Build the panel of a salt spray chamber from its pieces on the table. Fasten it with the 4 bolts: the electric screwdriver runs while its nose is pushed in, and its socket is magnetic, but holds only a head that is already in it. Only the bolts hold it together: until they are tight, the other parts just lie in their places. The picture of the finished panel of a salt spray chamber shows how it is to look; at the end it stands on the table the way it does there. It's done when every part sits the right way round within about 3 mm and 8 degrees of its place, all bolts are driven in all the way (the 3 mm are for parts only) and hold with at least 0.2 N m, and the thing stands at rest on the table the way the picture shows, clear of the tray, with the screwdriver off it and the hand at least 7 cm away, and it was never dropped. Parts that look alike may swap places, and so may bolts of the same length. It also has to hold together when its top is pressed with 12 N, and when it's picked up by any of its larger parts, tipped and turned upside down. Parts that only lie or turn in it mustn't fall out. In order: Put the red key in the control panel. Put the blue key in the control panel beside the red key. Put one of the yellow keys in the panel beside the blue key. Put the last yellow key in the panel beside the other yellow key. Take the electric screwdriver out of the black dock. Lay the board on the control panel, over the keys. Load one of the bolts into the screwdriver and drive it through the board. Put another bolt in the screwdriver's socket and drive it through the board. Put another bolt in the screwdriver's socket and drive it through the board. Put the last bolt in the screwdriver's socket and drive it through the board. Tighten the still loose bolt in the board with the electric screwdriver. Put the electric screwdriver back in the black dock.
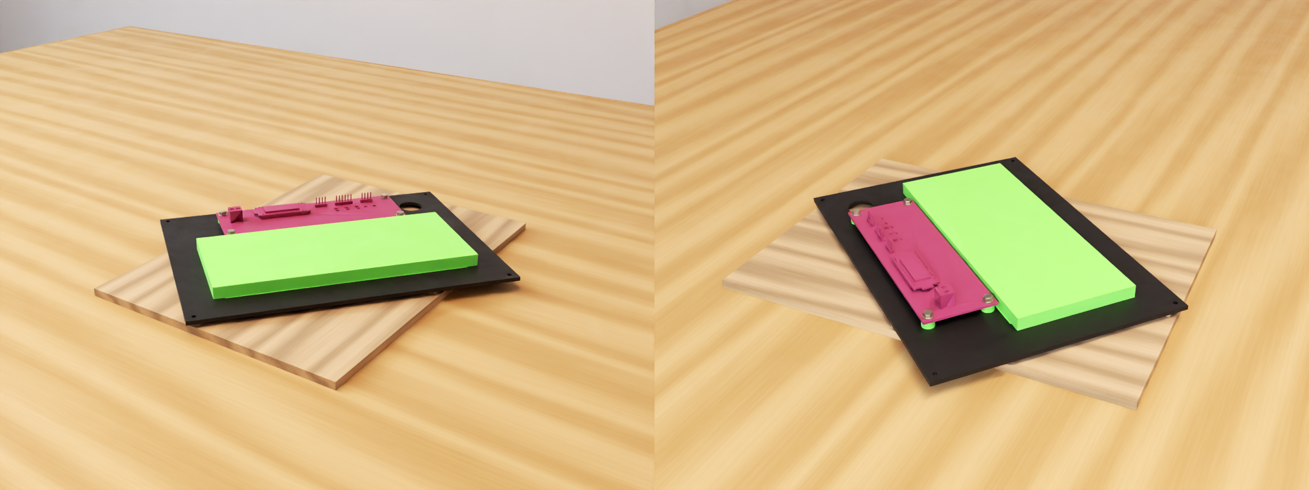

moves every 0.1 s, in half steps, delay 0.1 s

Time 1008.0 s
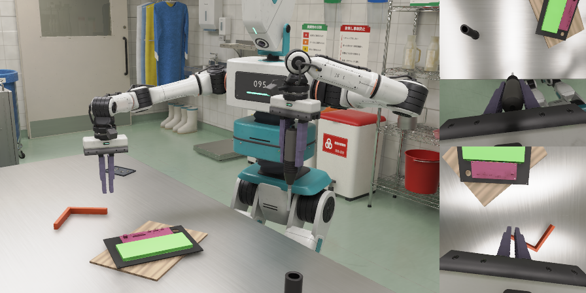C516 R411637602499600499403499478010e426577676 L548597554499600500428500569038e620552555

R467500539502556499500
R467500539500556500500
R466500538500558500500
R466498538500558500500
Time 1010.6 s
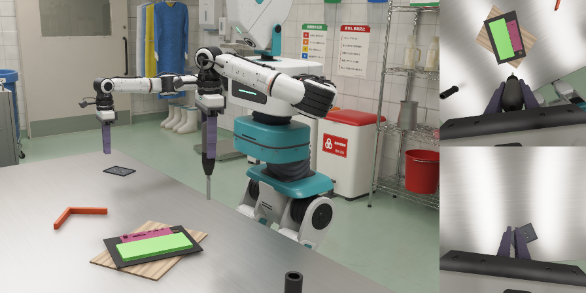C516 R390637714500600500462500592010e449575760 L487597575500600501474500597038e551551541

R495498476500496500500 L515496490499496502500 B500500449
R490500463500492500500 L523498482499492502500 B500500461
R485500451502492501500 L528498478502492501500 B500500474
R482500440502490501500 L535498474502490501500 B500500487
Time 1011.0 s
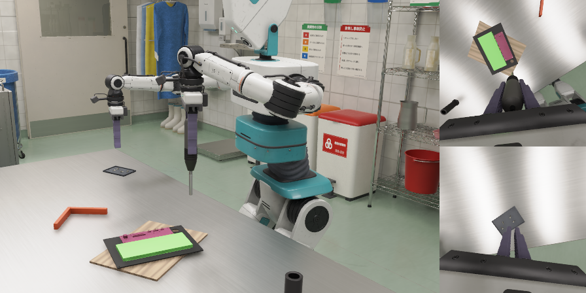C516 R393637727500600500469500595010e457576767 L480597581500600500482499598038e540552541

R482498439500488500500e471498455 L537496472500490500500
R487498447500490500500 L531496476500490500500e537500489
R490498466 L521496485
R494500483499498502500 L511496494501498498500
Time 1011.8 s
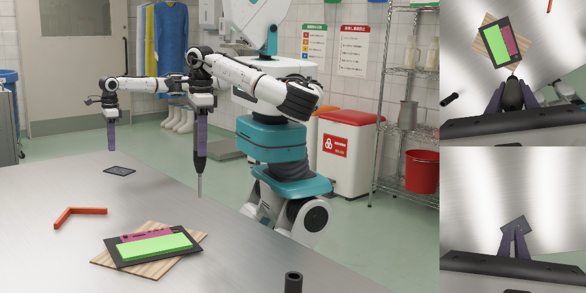C516 R390637716500600500463500593010e452575758 L486597576500600500475500597038e547553538

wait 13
R500502504
R498506514500502500500
R498512525500512500500
R498516532500530500500
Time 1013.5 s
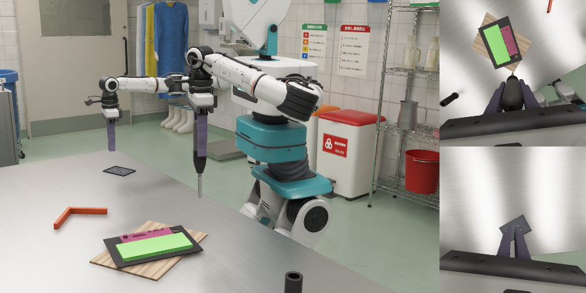C516 R390638718500600500464500593010e453576760 L486597576500600500475500597038e547553538

R497520533500544500500
R496524535500552500500
R496528537500558500500
R497534533500560500500
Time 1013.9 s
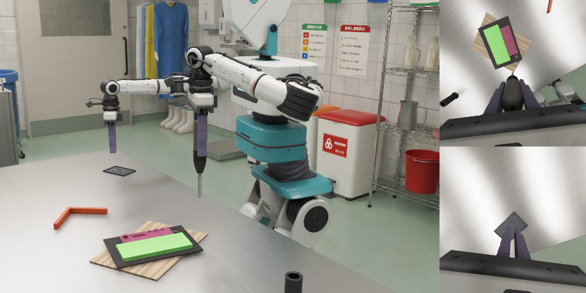C516 R389642726500600500499500600010e455578763 L486597576500600500475500597038e547553538

R499538523500556500500
R499538513500550500500
R500532506499538502500
R500528500501520503500
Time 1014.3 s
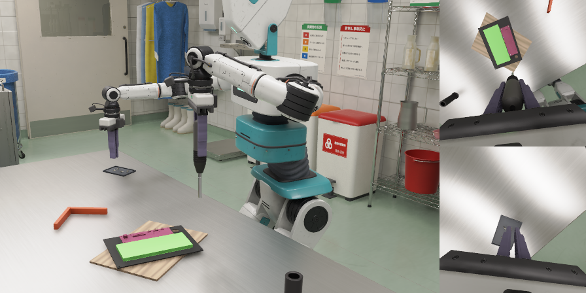C516 R389651730500600500539500592010e456581764 L486597576500600500475500597038e547553538

R502520501502508501500
R500510500
hold
hold
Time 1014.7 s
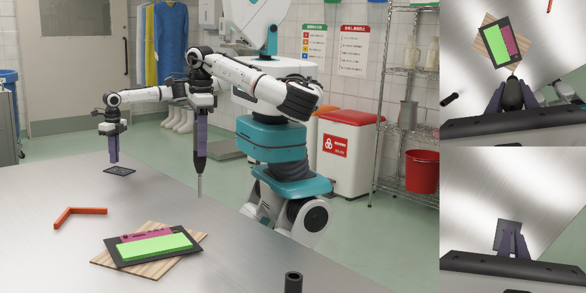C516 R389654730500600501544499590010e456582763 L486597576500600500475500597038e547553538

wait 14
R500504500
R501508498500496500500
R501514498500494500500
R501522498500492500500
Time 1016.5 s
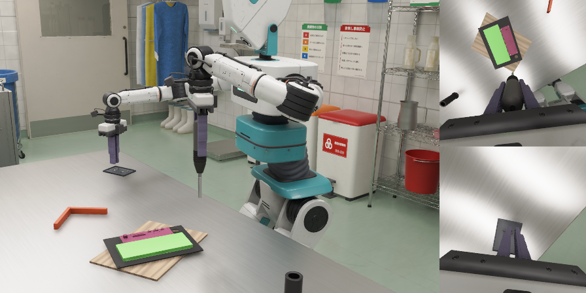C516 R389655730500600501543499590010e456583763 L486597576500600500475500597038e547553538

R501524498
R501522498e499500497
R500516500
R498510499
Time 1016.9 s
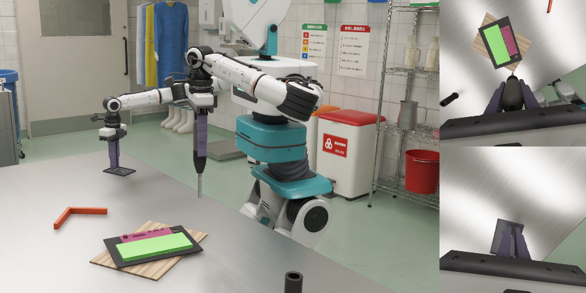C516 R389660730500600501540499592010e456584762 L486597576500600500475500597038e547553538

R501506498
R500504500
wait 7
R501502498
R501500498500500500503
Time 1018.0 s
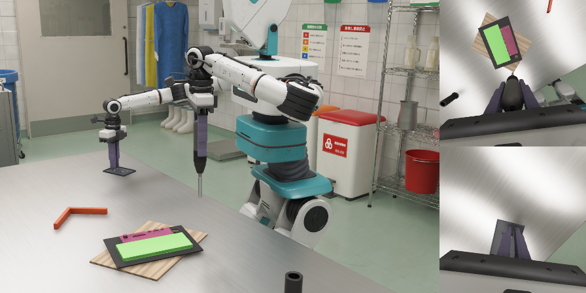C516 R389661730500600501540499592010e456584762 L487597576500600500475500597038e547553538

R501500498498500499503
R500500500498500499503
R500500500500500500494
hold
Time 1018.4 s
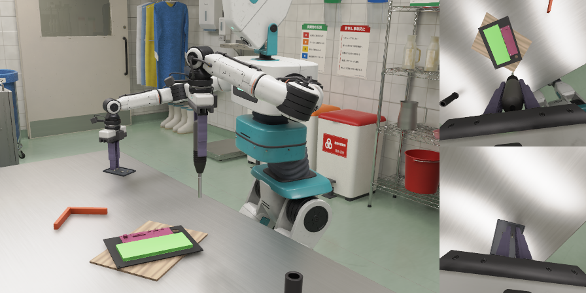C516 R389661729500600500540500592013e456584762 L486597576500600500475500597038e547553538

hold
hold
hold
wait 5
R500500500500500500495
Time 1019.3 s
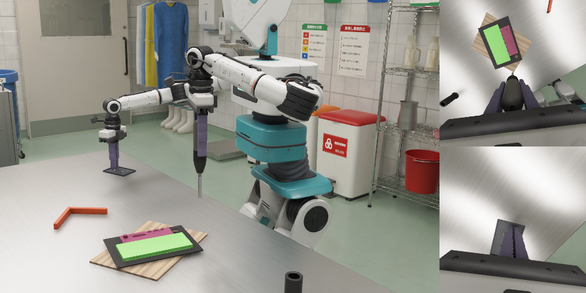C516 R389661729500600500540500592004e456584762 L486597576500600500475500597038e547553538

hold
hold
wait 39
R502498501
R502492501
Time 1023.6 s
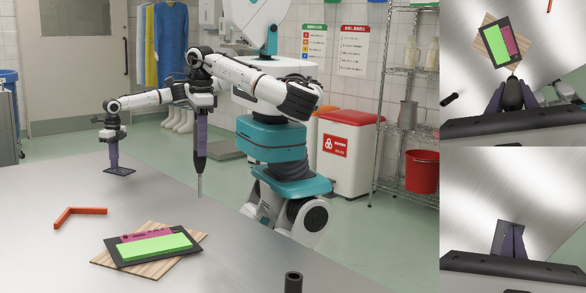C516 R389661729500600500540500592002e456584762 L486597576500600500475500597038e547553538

R501484503
R501464498496502498500
R503442493492506499500
R513434473484512496500
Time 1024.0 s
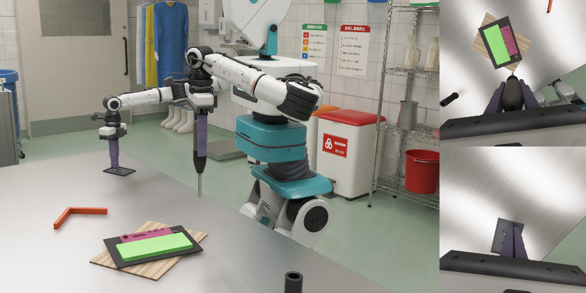C516 R390655729500600498541501591002e456581764 L486597576500600500475500597038e547553538

R525438443473518491500
R533458423470520488500
R541480411469522485500
R543494405467522485500
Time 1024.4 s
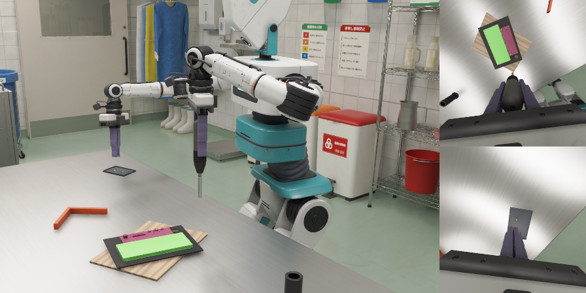C516 R395644715505598479554515583002e458581766 L486597576500600500475500597038e547553538

R543496405467520485500e509516506
R542496407468520483500
R541496404469522481500
R542496403469520481500
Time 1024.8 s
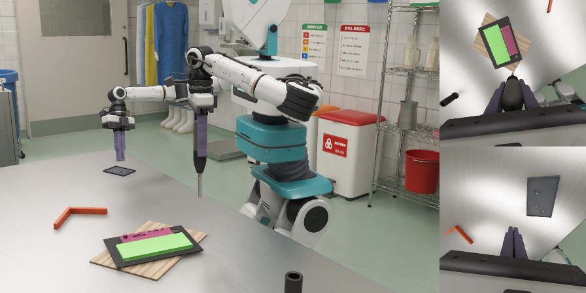C516 R405643694512589456569525568002e459586766 L486597576500600500475500597038e547553538

R542496403469518481500
R544496403470518479500 L494496504
R544496403470518477500 L485496511
R541494404471516475500e509532484 L471494525e468484511
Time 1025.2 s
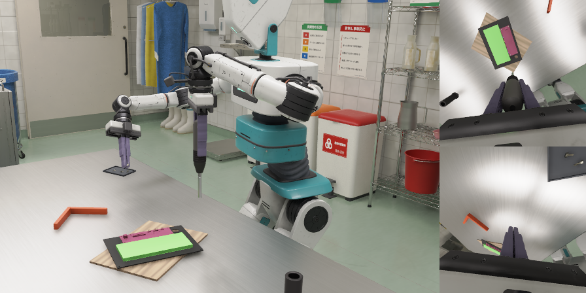C516 R415642672517574435582526551002e461594764 L485597576500600500475500597038e545552539

R542494407471514475500 L454492538e451472519
R541494409469514475500 L437488548
R541494411470514473500 L427484557
R539492410472512473500 L421482561
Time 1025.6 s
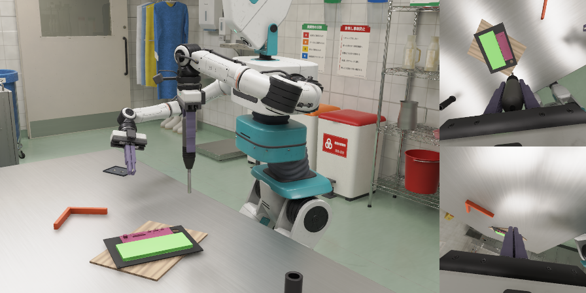C516 R424641651521554418592518536002e464602758 L474595585501600500475500597038e531548545

R541488411472510473500 L421482561e422478553
R540492413473508472500 L421484561
R537498414475508472500 L419486562
R531504418482506480500 L418490559
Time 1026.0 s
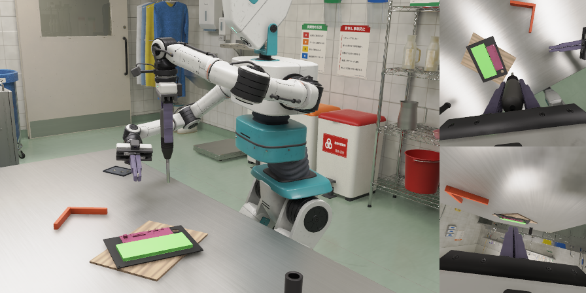C516 R433639631524530408596504527002e468613747 L457592599501600500475500597038e513544559

R525508428490504492500 L418492559
R518508445e497508464 L435512549
R511506463500500500500 L457540532
R503502482 L479548515
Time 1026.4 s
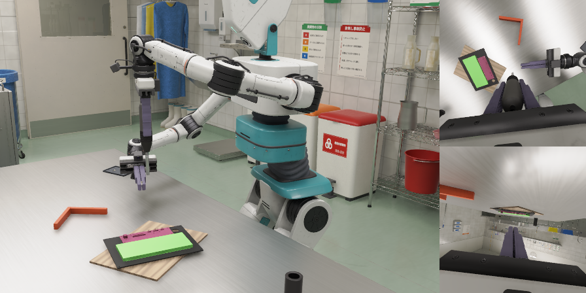C516 R437640617524522405597500524002e468617738 L441594611501600500475500597038e502545572

R502502494 L492536503e499514497
L500518500
hold
R500498500
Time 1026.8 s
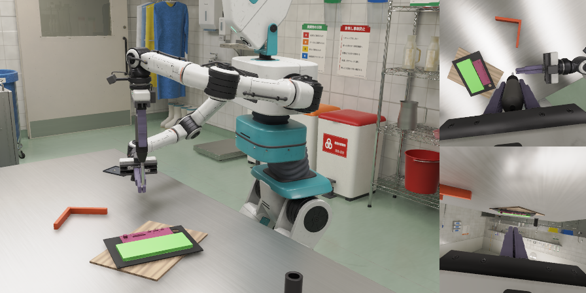C516 R438641615524523406597500525002e468617738 L439601612500600500475500597038e501547572

hold
hold
hold
hold
R500500500
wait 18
L499498502
L498498506
L495498511
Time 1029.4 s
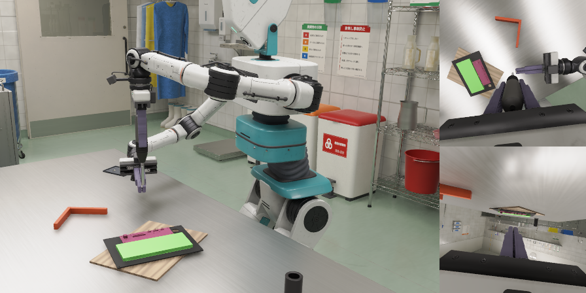C516 R438641615524523406597500525002e468617738 L439601612500600500475500597038e501547572

L494498515
L495496513
L496496509
R500498500 L498496506
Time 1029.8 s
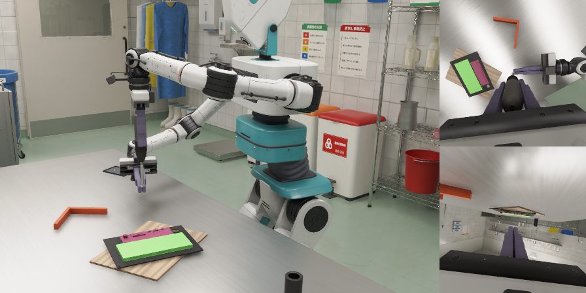C516 R438641615524523406597500525002e468617738 L438601615500600500475500597038e500547575

hold
hold
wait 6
L500494500
hold
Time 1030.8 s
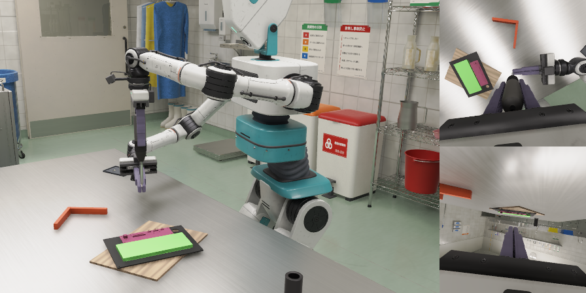C516 R438640615524523406597500525002e468617738 L437601615500600500475500597038e499547575

L502496501
hold
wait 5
L500498500
L500500500
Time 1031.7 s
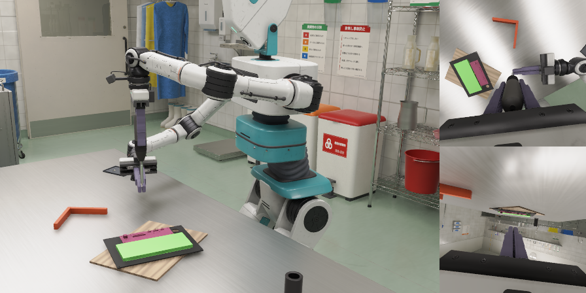C516 R438640615524523406597500525002e468617738 L438601615500600500475500597038e500547575

L500500500500522500500
L500498500500556500500
L500498500500574500500
L501498498500574500500e501498498
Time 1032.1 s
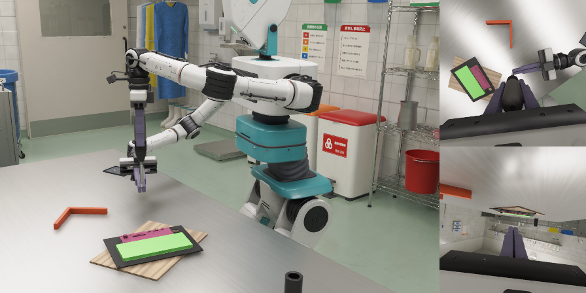C516 R438640615524523406597500525002e468617738 L437601615500600500503500600038e499548575

L500498500500528500500
L500496500500460500500
L500498500500416500500
L500496500500398500500e502492501
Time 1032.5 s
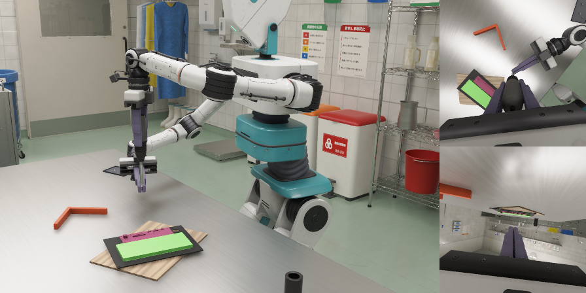C516 R438640615524523406597500525002e468616737 L437602615500600500503500600038e499548575

L502498501500394500500
L500498500500394500500
L500498500500446500500
L500498500500526500500e502496501
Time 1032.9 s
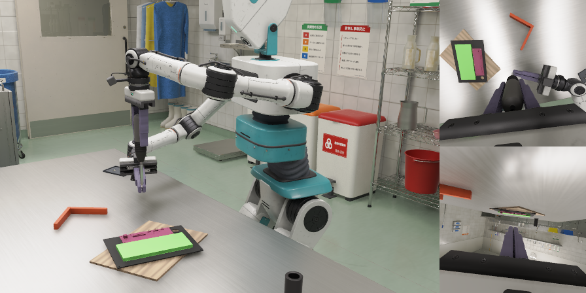C516 R438641615524523406597499525002e468616738 L437602615500600500433500575038e500547575

L501498503500580500500
L499498502500602500500
L500498500500608500500e500502500
L500500500500608500500
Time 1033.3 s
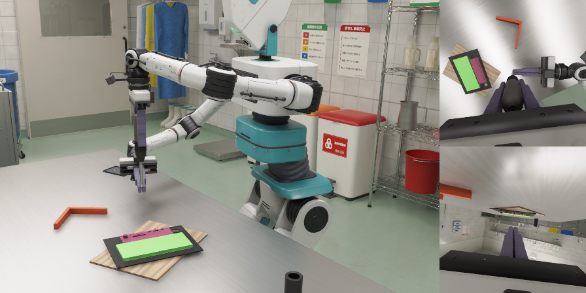C516 R438640615524523406597500525002e468617738 L437602615500600501488500599038e499547575

L502500501500580500500
L502502501500536500500
hold
hold
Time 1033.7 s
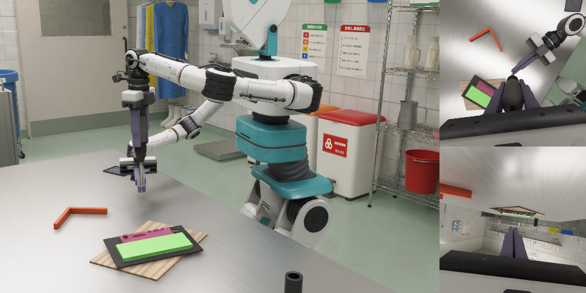C516 R438641615524523406597499525001e468617738 L437602615500600500535500594038e499549575

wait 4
R500500500500500500514
R500500500500500500506 L500494500
hold
hold
hold
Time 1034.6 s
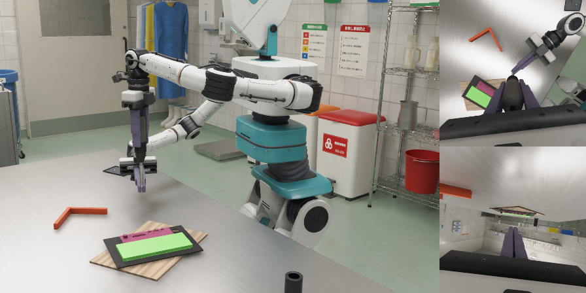C516 R438640615524523406597500525005e468617738 L437602615501600500534499594038e499548575

hold
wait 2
L500492500
L500486500
L500478500
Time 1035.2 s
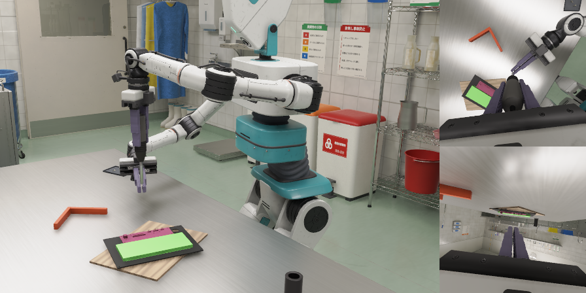C516 R438641615524523406597499525005e468617738 L437601615501600500534499594038e499548575

L500474500
L499478502
hold
hold
